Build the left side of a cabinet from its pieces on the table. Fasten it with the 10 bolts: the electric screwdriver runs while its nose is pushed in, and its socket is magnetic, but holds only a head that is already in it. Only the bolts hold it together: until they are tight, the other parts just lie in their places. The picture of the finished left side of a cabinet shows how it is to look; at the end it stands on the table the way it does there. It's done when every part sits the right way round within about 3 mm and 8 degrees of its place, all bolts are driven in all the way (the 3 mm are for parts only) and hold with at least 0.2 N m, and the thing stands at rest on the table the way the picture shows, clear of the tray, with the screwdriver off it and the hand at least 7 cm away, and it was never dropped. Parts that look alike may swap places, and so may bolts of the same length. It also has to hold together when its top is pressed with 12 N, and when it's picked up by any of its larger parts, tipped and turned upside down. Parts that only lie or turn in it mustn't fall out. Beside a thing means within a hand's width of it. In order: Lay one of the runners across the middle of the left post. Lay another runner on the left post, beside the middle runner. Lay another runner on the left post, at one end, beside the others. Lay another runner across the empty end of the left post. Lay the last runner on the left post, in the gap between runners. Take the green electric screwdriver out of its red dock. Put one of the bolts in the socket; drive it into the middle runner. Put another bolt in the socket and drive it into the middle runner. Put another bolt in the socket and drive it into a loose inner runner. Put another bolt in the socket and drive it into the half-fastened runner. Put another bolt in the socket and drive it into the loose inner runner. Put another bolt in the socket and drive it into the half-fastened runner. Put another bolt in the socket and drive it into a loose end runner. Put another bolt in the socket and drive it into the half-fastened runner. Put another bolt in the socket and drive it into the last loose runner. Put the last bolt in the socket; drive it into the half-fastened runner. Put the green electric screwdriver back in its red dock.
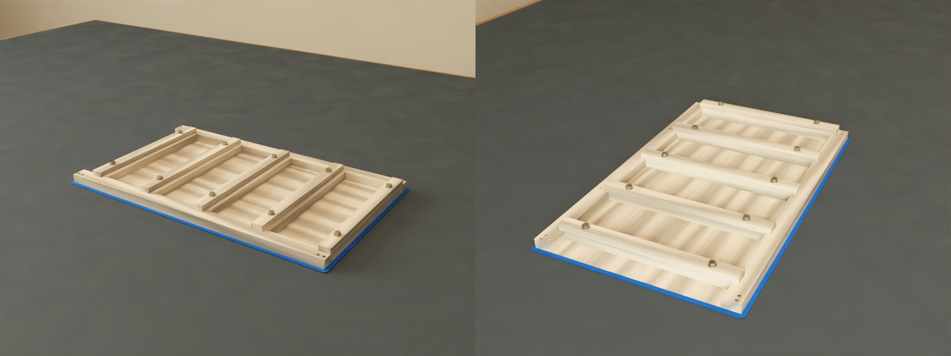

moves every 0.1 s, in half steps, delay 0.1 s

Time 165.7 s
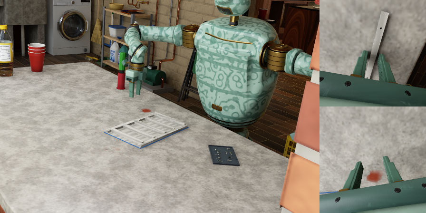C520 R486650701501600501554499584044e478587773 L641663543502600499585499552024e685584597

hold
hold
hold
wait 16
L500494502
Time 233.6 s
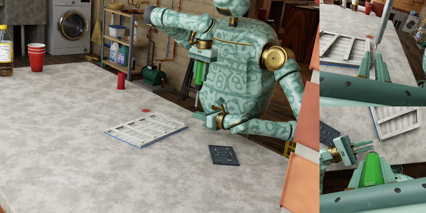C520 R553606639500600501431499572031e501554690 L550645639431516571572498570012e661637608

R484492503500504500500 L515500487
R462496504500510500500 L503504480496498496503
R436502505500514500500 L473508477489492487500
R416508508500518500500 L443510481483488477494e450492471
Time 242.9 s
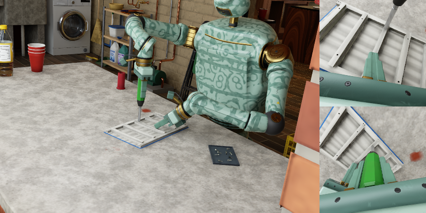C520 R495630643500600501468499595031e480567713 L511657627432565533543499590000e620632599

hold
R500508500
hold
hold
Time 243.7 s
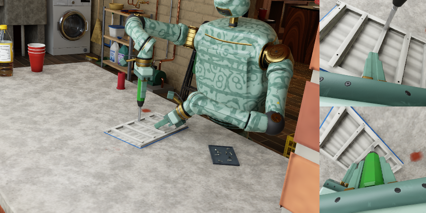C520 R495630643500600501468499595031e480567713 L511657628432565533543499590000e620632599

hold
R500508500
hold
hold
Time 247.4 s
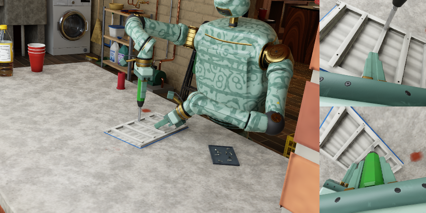C520 R495630643500600501468499595031e480565713 L511657627432565533543499590000e620632599

hold
hold
hold
hold
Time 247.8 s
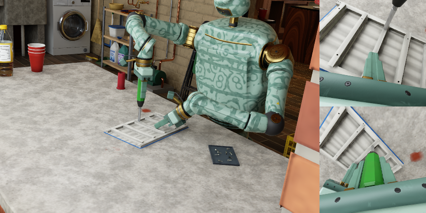C520 R495630643500600501468499595031e481565713 L511657628432565533543499590000e620633599

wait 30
R500502500
R502492500
R502478500
R500460502
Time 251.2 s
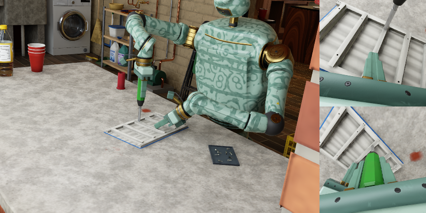C520 R495629643500600501468499595031e481563713 L511657627432565533543499590000e620633599

R500446502
R500452500
R500462500 L500496500
R500474500 L500480498
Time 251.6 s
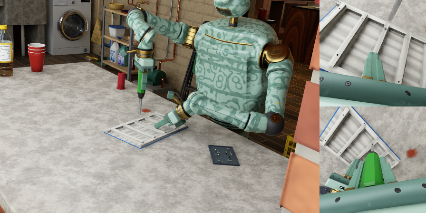C520 R495619643501600501468499595031e482558714 L511657627432565533543499590000e620633599

R502484500 L515468487498498494500
L543468472495498486514
R502496500 L564480457493498478507
L579494446491498474494
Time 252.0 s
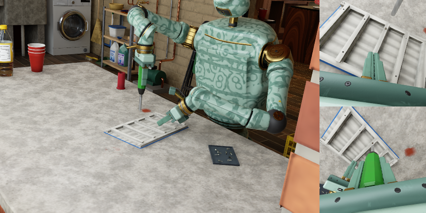C520 R495617643501600501468499595031e482557714 L517651623436571531542498591011e624626593

R500498502 L587502439489496473500
L589502441490496470504
L587504441490496470500
L587506439488496471500
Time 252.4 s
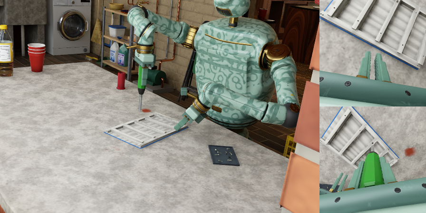C520 R494617643501600501468499595031e482557714 L536652610452585523538497592010e635616586

L587504439488496471500
L587502441488496471505
L589502439488496471500
L587502439488496471500
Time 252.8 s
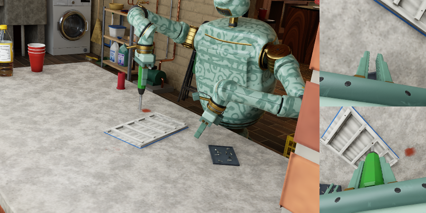C520 R494617643501600501468499595031e482557714 L555652597470594514534497594015e645606584

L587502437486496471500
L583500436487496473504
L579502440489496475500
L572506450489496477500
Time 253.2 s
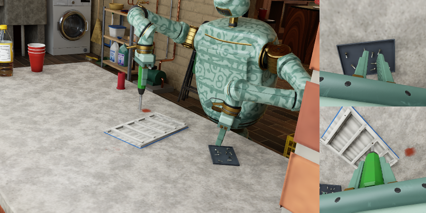C520 R494617643501600501468499595031e482557714 L574653583490599505531499595019e653599583

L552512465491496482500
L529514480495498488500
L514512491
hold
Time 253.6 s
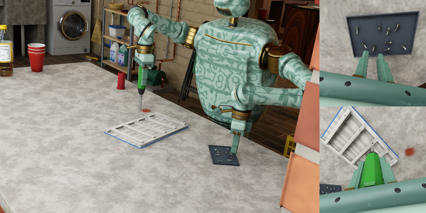C520 R494617643501600501468499595031e482557714 L583655577501600500529500596019e656597583

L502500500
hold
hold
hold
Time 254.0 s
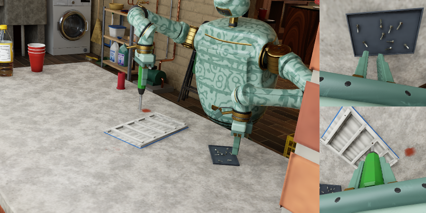C520 R494617643501600501468499595031e482557714 L584656576502600500529500596019e656597583

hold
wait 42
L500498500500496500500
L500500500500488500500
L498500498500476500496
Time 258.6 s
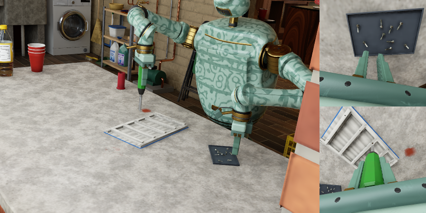C520 R494617643501600501468499595031e482557714 L583656576502600500526500597019e656597583

L496498496500460500500
L496498494498450500495
L496498494498444500500
L496498494500446500497
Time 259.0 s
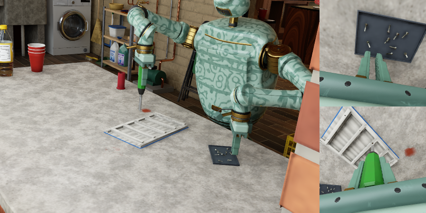C520 R494617643501600501468499595031e482557714 L583656575501600500494500600013e654599583

L494500496500450500500
L494500496500456500500
L498498496500468500500
L500498498498480500500
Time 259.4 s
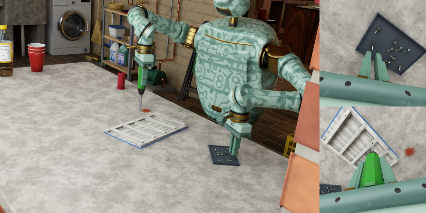C520 R494617643501600501468499595031e482557714 L582656574501600501459500591009e653601583

hold
hold
hold
hold
hold
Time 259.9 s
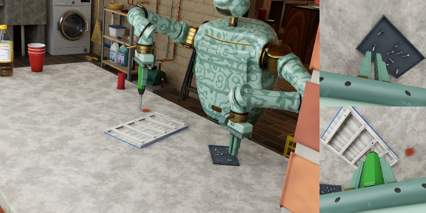C520 R494617643501600501468499595031e482557714 L582656574501600500453501588009e653601583

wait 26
L500504500
L498516500502502502500
L498522500
L498522500500502500500
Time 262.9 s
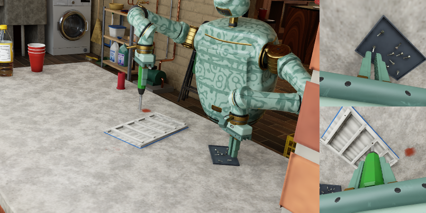C520 R494617643501600501468499595031e482557714 L581659573501600501454499589009e653602584

L500518500
L500514500
L500508500
hold
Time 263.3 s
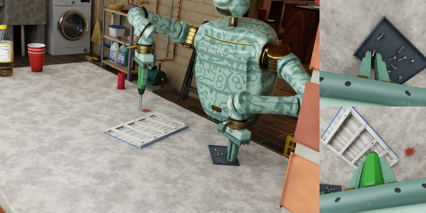C520 R494617643501600501468499595031e482557714 L581662573501600501455500589009e652603584

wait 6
L500500502500502500491
hold
hold
L502500500
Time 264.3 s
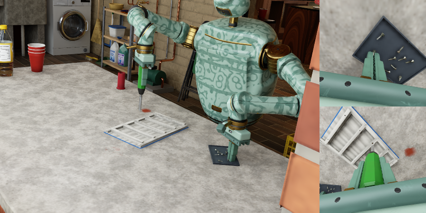C520 R494617643501600501468499595031e482557714 L581662573501600501456500590002e652603584

hold
hold
hold
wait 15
L502488500
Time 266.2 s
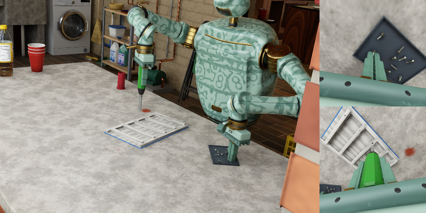C520 R494617643501600501468499595031e482557714 L581662573501600501456500590002e652603584

L500472502500500502500
L491456522509510512500
L478450547519526521500
L468462570528538533500
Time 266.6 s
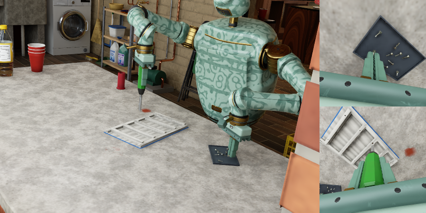C520 R494617643501600501468499595031e482557714 L579656577495600505461493592002e654601584

L460480586532544542500
R510490499500498500500 L459488594531546550500
R524480499500494500500 L459486594527544555500
R550476497500488500500 L461484594525542559500
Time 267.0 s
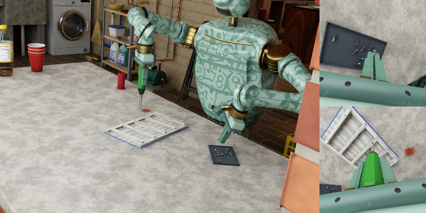C520 R496616643501600501467499594031e483556714 L570652595470590532500467594002e660606587

R578478494500484500500 L461484594523540563500
R592480493500482500500 L463484590519534565500
R598480495500480500500 L463484588516530569500e514556531
R596480495500480500500 L462480586514526569500
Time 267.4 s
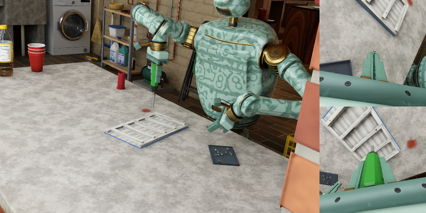C520 R513611641500600501455499589031e487553708 L561648615446563556544464583002e664615592

R596480493500478498500 L462480586512524569500
R596478491500478498500 L468482576509516566500
R594478491500480500500 L475486565507510558500
R588480493500482500500 L482494547504506542500
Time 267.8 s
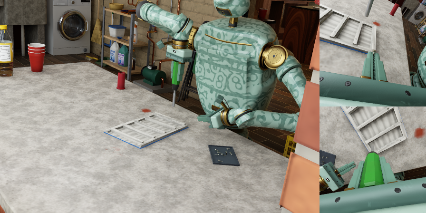C520 R534607640500600502441499581031e495549699 L553644633433528569569488572002e663630602

R578486494500482498500 L489504529503504524500
R562496497500486498500 L495504514503502512500
R546504498498490500500 L498502506500500504500
R526514501
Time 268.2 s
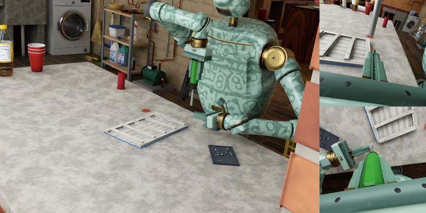C520 R550606639500600502432499573031e502548693 L551645638431515571572499570002e661635606

R510518501500498500500
R502512500
R500504502
hold
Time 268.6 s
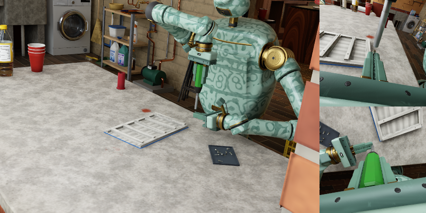C520 R552609639500600501431499572031e502550691 L551645638431515571572499570002e661635606

hold
L500498500
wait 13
R502498500
R502500498
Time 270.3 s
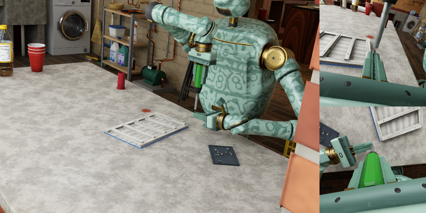C520 R552609639500600501431499572031e502550691 L551645638431515571572499570002e661635606

R504504498
R502506500
R502506502
R502506502
